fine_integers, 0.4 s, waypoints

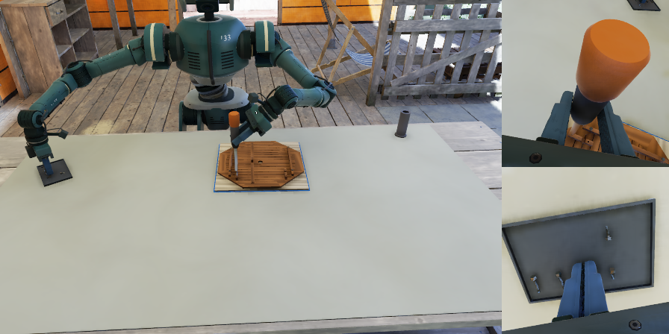R 415 -598 15, 0 0 -100, 82 57 0, 2. L 515 86 179, 14 -78 -61, -98 -17 0, 29. Base. Camera 1610 95 793, -83 3 -55, 5 100 -1
41498,-59816,1509,14462,27829,-45,170,51457,8630,17864,18362,-15394,9079,2905,0,0,0

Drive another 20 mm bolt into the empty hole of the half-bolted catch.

41489,-59828,1507,14461,27822,-37,0,51367,8631,17541,18353,-15398,9084,12,4,-2,1
